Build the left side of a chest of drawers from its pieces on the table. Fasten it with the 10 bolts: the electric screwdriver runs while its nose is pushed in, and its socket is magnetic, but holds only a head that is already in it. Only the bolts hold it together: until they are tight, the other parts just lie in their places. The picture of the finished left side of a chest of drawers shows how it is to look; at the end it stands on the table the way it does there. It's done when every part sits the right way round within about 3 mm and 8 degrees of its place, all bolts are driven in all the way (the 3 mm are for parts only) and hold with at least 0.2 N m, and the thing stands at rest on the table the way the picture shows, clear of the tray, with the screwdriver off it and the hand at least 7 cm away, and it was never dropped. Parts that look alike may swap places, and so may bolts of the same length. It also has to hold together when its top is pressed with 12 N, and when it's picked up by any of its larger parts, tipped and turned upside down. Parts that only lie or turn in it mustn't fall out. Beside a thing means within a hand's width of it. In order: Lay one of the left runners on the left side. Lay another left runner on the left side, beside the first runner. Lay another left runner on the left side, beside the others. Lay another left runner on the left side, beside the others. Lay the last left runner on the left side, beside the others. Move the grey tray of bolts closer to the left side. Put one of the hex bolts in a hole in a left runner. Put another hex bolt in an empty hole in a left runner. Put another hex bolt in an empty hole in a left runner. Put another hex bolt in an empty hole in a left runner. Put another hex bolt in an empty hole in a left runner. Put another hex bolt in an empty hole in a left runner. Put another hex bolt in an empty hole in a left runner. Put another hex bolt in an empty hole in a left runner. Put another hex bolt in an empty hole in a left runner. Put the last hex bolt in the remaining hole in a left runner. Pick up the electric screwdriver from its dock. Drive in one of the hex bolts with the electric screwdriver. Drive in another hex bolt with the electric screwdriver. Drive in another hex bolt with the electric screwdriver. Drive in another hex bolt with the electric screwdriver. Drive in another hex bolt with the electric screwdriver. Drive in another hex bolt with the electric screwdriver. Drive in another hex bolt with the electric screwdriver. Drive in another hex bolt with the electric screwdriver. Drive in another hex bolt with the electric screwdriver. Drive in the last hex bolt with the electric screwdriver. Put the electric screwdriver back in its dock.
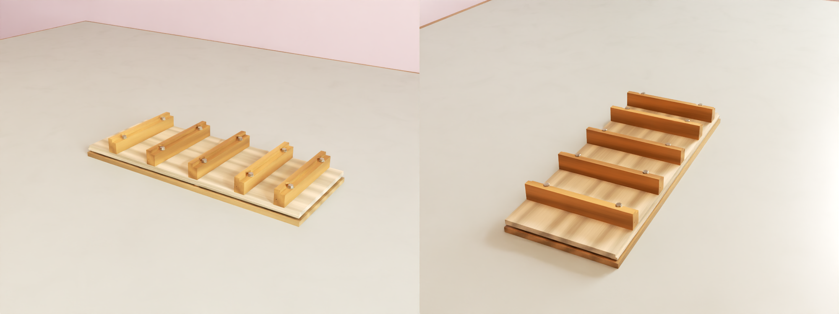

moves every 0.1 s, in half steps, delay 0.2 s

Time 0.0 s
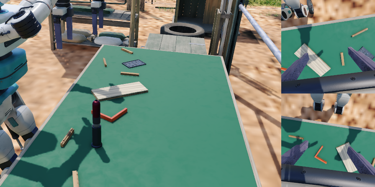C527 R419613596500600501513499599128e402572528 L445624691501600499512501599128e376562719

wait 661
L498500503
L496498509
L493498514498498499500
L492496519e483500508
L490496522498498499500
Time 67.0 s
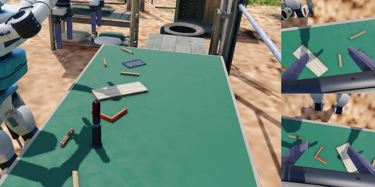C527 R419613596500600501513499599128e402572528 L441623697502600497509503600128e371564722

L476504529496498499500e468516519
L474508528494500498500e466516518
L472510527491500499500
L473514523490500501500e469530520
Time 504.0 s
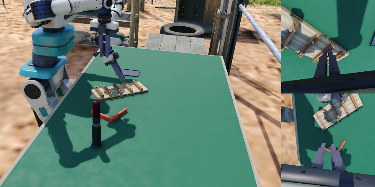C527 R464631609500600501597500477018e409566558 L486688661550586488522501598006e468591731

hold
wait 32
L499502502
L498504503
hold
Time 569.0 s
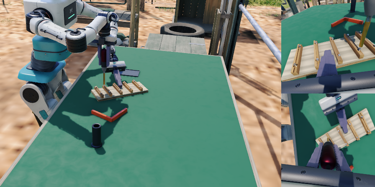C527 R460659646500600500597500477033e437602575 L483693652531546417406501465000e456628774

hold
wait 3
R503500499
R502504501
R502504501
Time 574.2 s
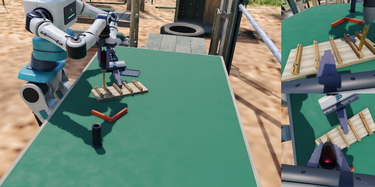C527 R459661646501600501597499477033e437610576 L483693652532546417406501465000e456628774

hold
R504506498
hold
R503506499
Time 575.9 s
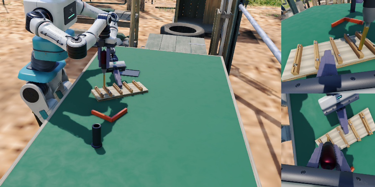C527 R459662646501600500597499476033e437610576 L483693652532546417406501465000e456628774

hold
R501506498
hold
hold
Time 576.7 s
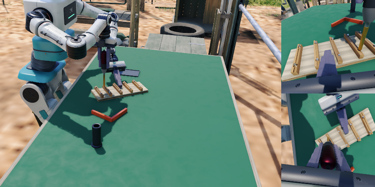C527 R459662646500600500597500477033e437610576 L483693652532546417406501465000e456628774

Re498524503
hold
hold
R503506499
hold
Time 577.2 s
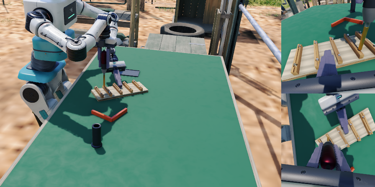C527 R459662646500600500597500477033e437613576 L483693652532546417406501465000e456628774

R502506501
hold
R500506500
hold
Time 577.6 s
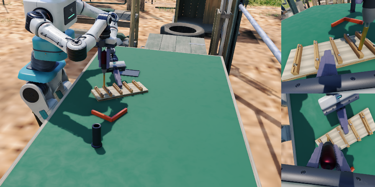C527 R460662646500600500597500476033e437613577 L483693652532546417406501465000e456628774

R498506499
hold
hold
R499506497
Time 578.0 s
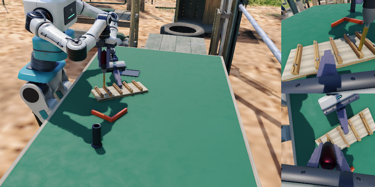C527 R459662646501600500597499477033e437613577 L483693652532546417406501465000e456628774

hold
R501506496
hold
hold
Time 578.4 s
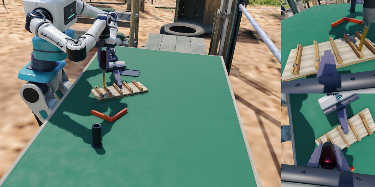C527 R459662646501600501597499476033e437613576 L483693652532546417406501465000e456628774

R502506497
hold
R504506498
hold
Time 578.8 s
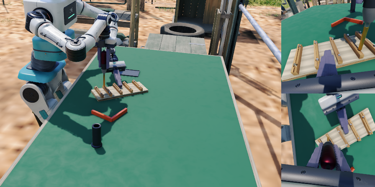C527 R459662645501600501597500477033e436613576 L483693652532546417406501465000e456628774

R503506499
R503506499
R503506499
R502506501
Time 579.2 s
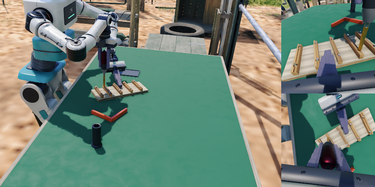C527 R460662646500600501597500477033e437613576 L483693652532546417406501465000e456628774

hold
R500506500
R501506498
R501508498
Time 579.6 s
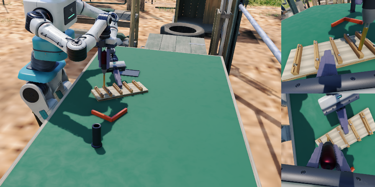C527 R460662646500600500597500477033e437613577 L483693652532546417406501465000e456628774

hold
R501506498
hold
hold
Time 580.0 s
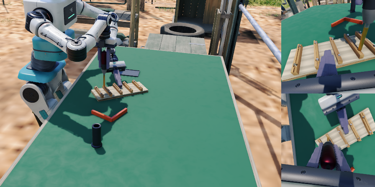C527 R460662646500600500597500477033e437613576 L483693652532546417406501465000e456628774

hold
hold
hold
R501506498
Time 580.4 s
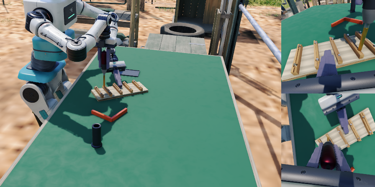C527 R459662646500600500597500477033e437613576 L483693652532546417406501465000e456628774

Re497514501
hold
hold
hold
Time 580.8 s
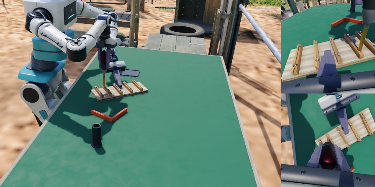C527 R459662646500600500597500476033e437614577 L483693652532546417406501465000e456628774

R501508498
hold
hold
hold
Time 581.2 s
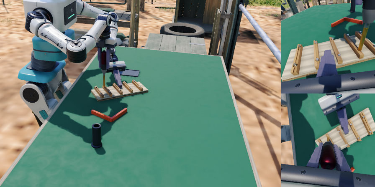C527 R459662646500600500597500476033e437614577 L483693652532546417406501465000e456628774

hold
hold
hold
hold
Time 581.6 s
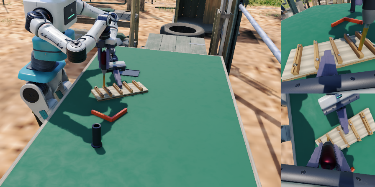C527 R459663646500600501597500477033e436615577 L483693652532546417406501465000e456628774

hold
hold
R501508498
hold
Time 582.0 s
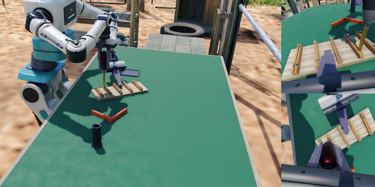C527 R459663646500600501597500477033e436615577 L483693652532546417406501465000e456628774

hold
hold
hold
hold
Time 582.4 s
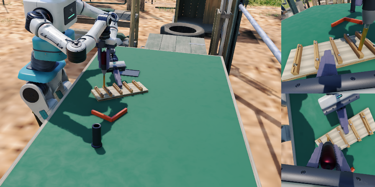C527 R459663646500600501597500477033e436615577 L483693652532546417406501465000e456628774

hold
hold
hold
hold
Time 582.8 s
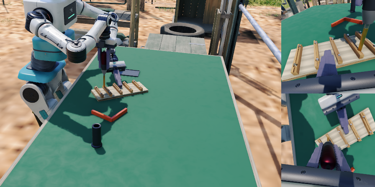C527 R459663646500600501597500477033e436615577 L483693652532546417406501465000e456628774

hold
R501508498
hold
R501506498
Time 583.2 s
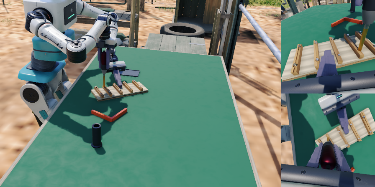C527 R459663646500600501597500477033e436615577 L483693652532546417406501465000e456628774

hold
hold
hold
R501508498
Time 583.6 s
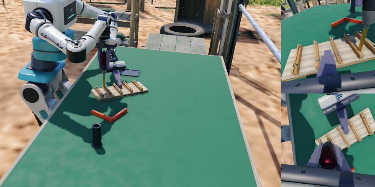C527 R459663646500600501597500477033e436615577 L483693652532546417406501465000e456628774

hold
R501506498
hold
hold
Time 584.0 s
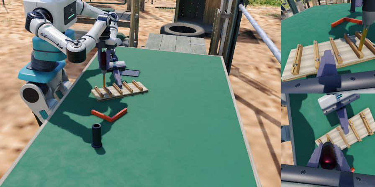C527 R459663646500600501597500477033e436615577 L483693652532546417406501465000e456628774

hold
hold
hold
hold
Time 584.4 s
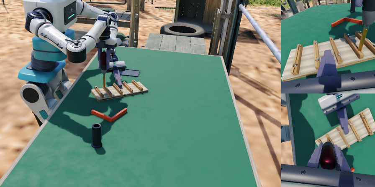C527 R459663646500600501597500477033e436615577 L483693652532546417406501465000e456628774

hold
hold
hold
hold
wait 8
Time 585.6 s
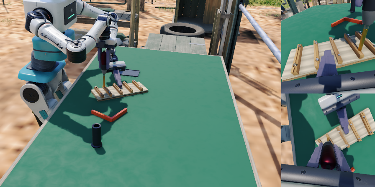C527 R459663646500600501597500477033e436615577 L483693652532546417406501465000e456628774

hold
hold
hold
hold
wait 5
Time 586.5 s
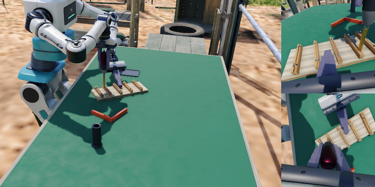C527 R459663646500600501597500477033e436615577 L483693652532546417406501465000e456628774

hold
hold
hold
hold
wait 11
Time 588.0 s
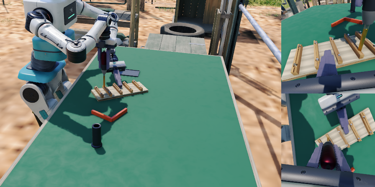C527 R459663646500600501597500477033e436615577 L483693652532546417406501465000e456628774

hold
hold
hold
hold
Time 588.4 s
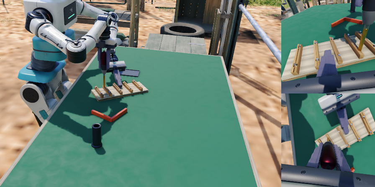C527 R459663646500600501597500476033e436615577 L483693652532546417406501465000e456628774

hold
hold
hold
hold
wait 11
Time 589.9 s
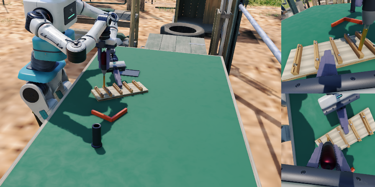C527 R459663646500600501597500476033e436615577 L483693652532546417406501465000e456628774

hold
hold
hold
hold
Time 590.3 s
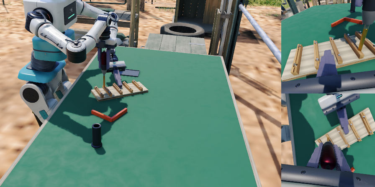C527 R459663646500600501597500476033e436615577 L483693652532546417406501465000e456628774

hold
hold
hold
hold
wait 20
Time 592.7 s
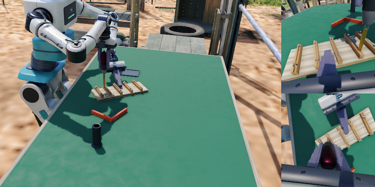C527 R459663646500600501597500476033e436615577 L483693652532546417406501465000e456628774

R500502500
R500498500e502488497
R500494500
R501490498e501478496
R500482500
R500482500e502474497
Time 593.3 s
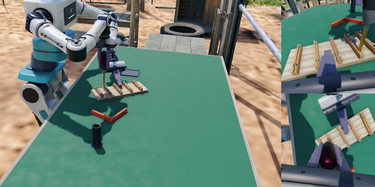C527 R459663646501600500597499476033e437613576 L483693652531546417406501465000e457628774

R502482501e503472495
R501482498e502474497
R498482496e499476494
R490484493e493474488
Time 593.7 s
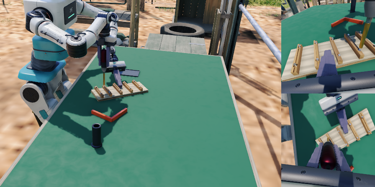C527 R459659646501600500597499477033e437607576 L483693652531546417406501465000e456628774

R477484484e486472478
R465486477
R462486477
R467488481
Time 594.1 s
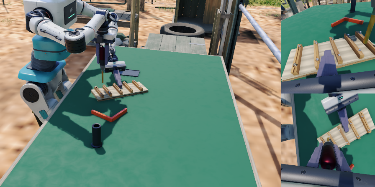C527 R456655644501600500597499477033e436602573 L483693652531546417406501465000e457628774

R476492486
R485496490
hold
hold
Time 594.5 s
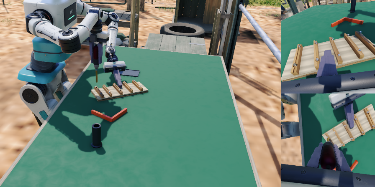C527 R449653640501600500597499477033e431601568 L483693652532546417406501465000e457628775

hold
hold
hold
hold
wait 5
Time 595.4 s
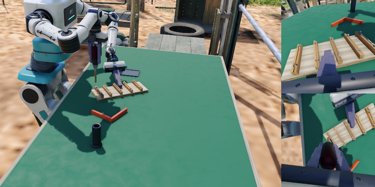C527 R448653639501600500597500477033e431601568 L483693652531546417406500465000e457628775

hold
hold
hold
hold
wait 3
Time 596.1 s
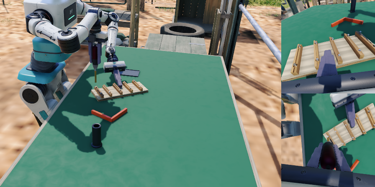C527 R448653639501600500597500477033e431601568 L483693652531546417406500465000e457628775

hold
hold
hold
hold
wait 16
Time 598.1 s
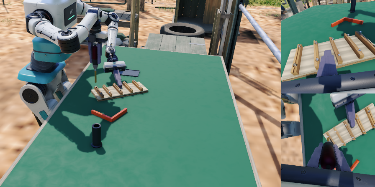C527 R448653639501600500597500477033e431601568 L483693652531546417406500465000e457628775

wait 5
R500502500
R502508501
R503516499
R503524499
R502526501
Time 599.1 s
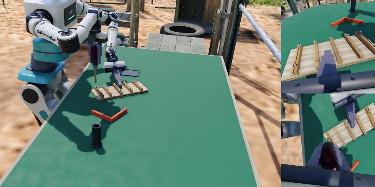C527 R448654639501600500597500477033e431601568 L483693652532546417406501465000e457628775

R502520501
R502512501
hold
hold
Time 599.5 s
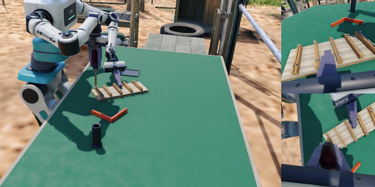C527 R448659639500600500597500477033e430604567 L483693652531546417406500465000e457628775

hold
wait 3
R500502500
R499504502
R499504502
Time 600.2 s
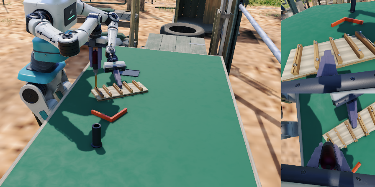C527 R448660639501600500597499477033e430604567 L483693652531546417406500465000e457628775

R502504501
R501506498
hold
hold
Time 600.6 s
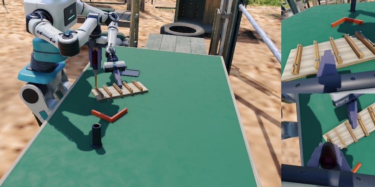C527 R448660640501600500597499477033e431604568 L483693652532546417406501465000e457628774

R500506500
hold
hold
hold
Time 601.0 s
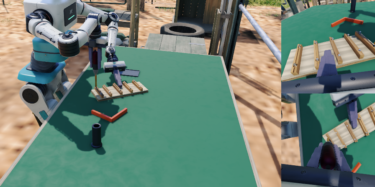C527 R448660640501600500597499477033e430605568 L483693652532546417406501465000e457628775

R501506498
hold
hold
hold
